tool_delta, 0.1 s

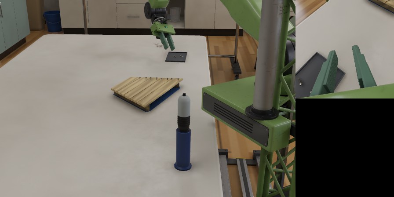R 96 551 1873, 28 61 -74, -78 -31 -55, 30. Base. Camera 1381, -1 39 92, 100 2 0

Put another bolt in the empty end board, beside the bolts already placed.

R493481490493503516500
